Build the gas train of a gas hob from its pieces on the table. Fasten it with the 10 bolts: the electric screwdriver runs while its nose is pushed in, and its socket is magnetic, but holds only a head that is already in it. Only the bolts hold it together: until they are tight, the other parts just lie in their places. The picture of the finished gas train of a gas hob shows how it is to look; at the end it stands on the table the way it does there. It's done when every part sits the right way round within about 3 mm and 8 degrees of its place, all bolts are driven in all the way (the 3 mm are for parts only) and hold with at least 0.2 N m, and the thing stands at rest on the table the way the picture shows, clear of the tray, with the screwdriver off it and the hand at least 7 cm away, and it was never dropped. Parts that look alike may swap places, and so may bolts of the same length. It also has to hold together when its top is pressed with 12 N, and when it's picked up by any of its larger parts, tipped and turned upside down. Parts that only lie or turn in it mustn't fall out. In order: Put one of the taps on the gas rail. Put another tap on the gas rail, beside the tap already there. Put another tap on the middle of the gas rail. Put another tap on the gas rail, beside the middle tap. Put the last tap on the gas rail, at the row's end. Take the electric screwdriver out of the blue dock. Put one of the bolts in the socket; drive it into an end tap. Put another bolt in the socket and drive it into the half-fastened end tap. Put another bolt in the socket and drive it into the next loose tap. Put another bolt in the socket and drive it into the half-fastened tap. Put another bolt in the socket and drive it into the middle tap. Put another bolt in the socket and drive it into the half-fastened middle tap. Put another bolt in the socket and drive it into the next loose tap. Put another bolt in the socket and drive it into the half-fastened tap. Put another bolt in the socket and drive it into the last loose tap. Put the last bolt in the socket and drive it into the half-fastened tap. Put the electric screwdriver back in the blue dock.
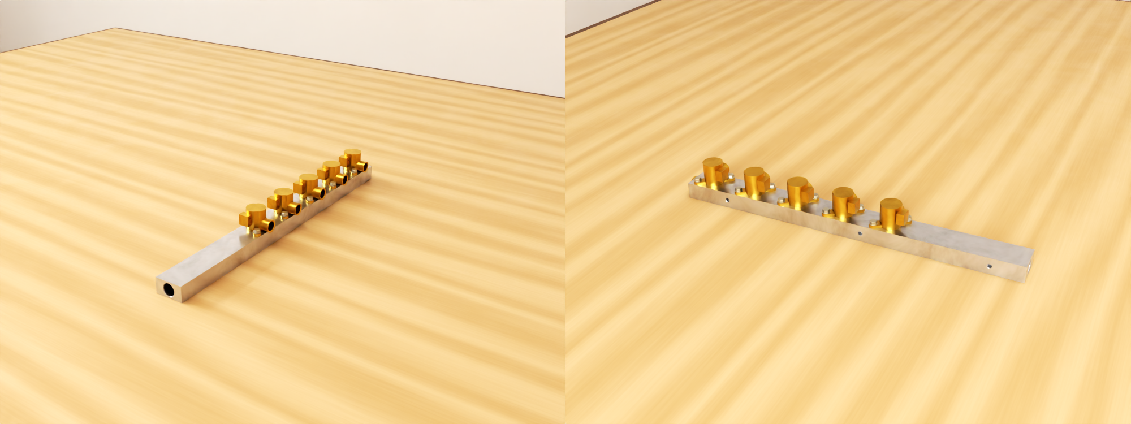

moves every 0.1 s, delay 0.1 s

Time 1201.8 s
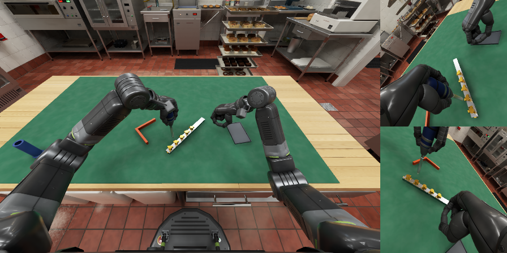C550 R529609343489598485423501564000t517543606i519551608m507545563r490543556l478542551e579607278 L476594337503600500452501412025t513475624i523436625m505436625r490457556l478458551e402584288 E500546

R457506510475500521500e483489519 L492516492
R458508510475500522500e490486517 L497511496
R459509510475501522500e490485517 L500507497
R458508510475501522500 L501503498
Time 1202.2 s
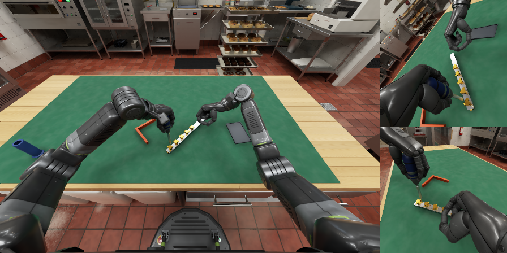C549 R512613350460575448422501562000t517543606i519551608m507545563r490543556l478542551e574603291 L477603338503600500451501413025t513475624i523436625m505436625r490457556l478458551e402590284 E500546

R457508509475501521500
R457506505478501519500
R459506500481501516500
R466505495486501512500
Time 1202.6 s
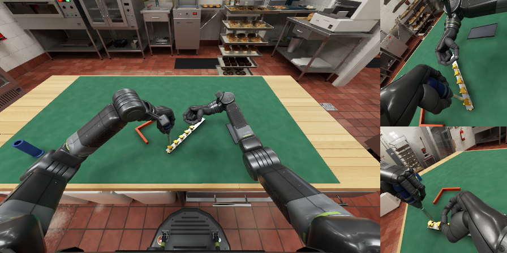C549 R494615351444542429422501562000t517543606i519551608m507545563r490543556l478542551e559600296 L477604338503600500451501413025t513475624i523436625m505436625r490457556l478458551e402591284 E500546

R473503491491501508500
R483501490496500504500
R491500490
R496499493
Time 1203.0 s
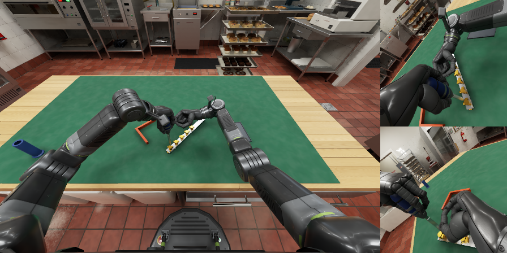C549 R486615348441531426422501562000t517543606i519551608m507545563r490543556l478542551e554601295 L477604338503600500451501413025t513475624i523436625m505436625r490457556l478458551e402591284 E500546

hold
hold
hold
hold
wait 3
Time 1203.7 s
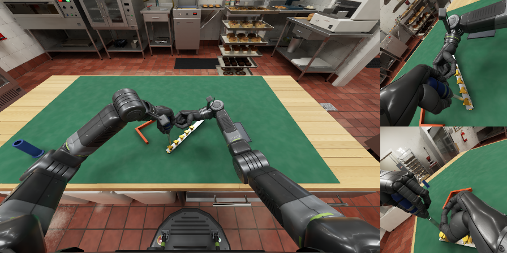C549 R485616347441532426422501562000t517543606i519551608m507545563r490543556l478542551e554602294 L477604338503600500451501413025t513475624i523436625m505436625r490457556l478458551e402591284 E500546

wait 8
Lt505466487
hold
hold
Lt504466487m501515494
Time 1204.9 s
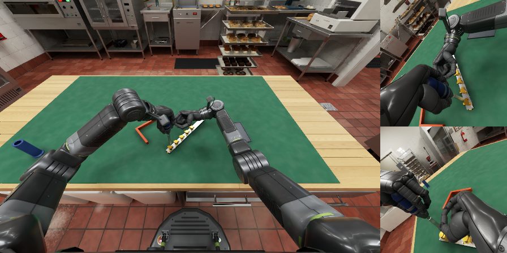C549 R485616347441532426422501562000t517543606i519551608m507545563r490543556l478542551e554602294 L477604338503600500451501413025t514475624i523436625m505436625r490457556l478458551e402591284 E500546

hold
hold
hold
hold
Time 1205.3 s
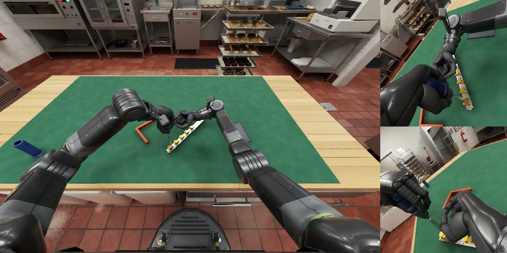C549 R485616347441532426422501562000t517543606i519551608m507545563r490543556l478542551e554602294 L477604338503600500451501413025t514476624i523436625m507435625r490457556l478458551e402591284 E500546

Li498518494
Lt504467488
Li498517494
Lt504468489m499515494
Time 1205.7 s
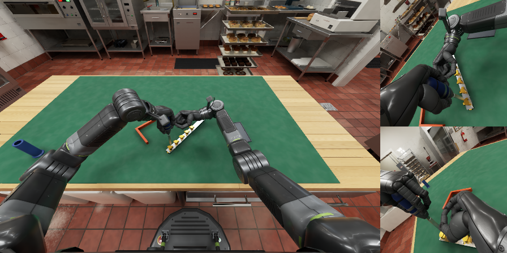C549 R485616347441532426422501562000t517543606i519551608m507545563r490543556l478542551e554602294 L477604338503600500451501413025t514475624i525436626m507435625r490457556l478458551e402591284 E500546

Lt504469489i497516494m499514494
Lt504471490i497515495
L500499499i497514495m498513494
L498500498
L498503498
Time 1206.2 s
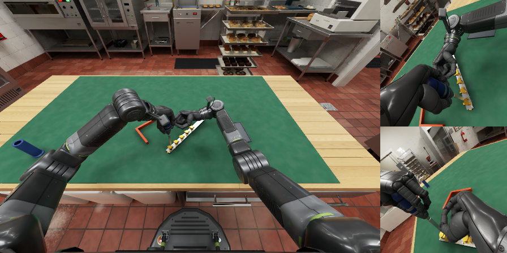C549 R485616347441532426422501562000t517543606i519551608m507545563r490543556l478542551e554602294 L477604338503600500451501413025t514476624i525436626m506435625r490457556l478458551e401591284 E500546

L499505498t504470489i497515494m500514494
L500506499t504469489i497516494
L501506499t504468488
L502504498t504466487i496517494m500515493
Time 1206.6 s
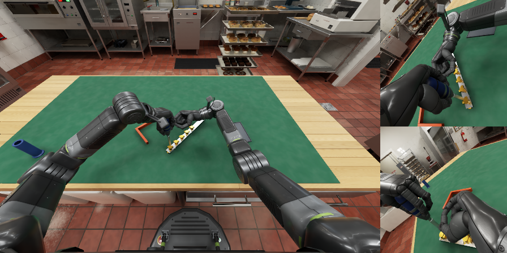C549 R485616347441532426422501562000t517543606i519551608m507545563r490543556l478542551e554602294 L476606337503600500451501413025t514476624i525436625m506435625r490457556l478458551e401592282 E500546

L503504498
L504503499
L504502499
L503502498
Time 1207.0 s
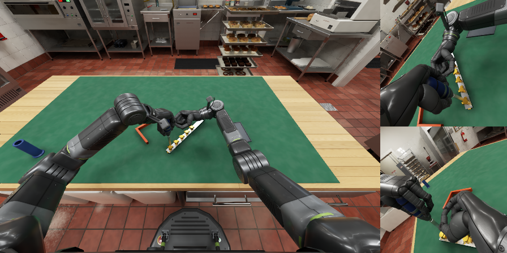C549 R485616347441532426422501562000t517543606i519551608m507545563r490543556l478542551e554602294 L477607338503600500451501413025t514475624i524436625m507435625r490457556l478458551e402592283 E500546

L501503498m499516493
hold
L499503499
L498503498i498518494
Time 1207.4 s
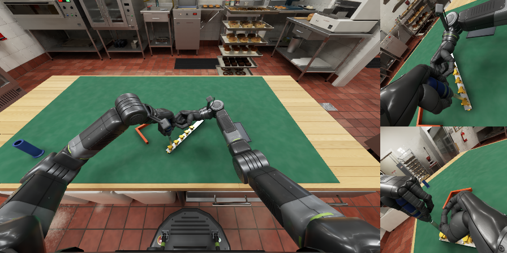C549 R485616347441532426422501562000t517543606i519551608m507545563r490543556l478542551e554602294 L477607338503600500451502413025t515475624i523436625m506436625r490457556l478458551e401592283 E500546

L497502498
L499502498
L501503499
L502504498i496517494m499515494
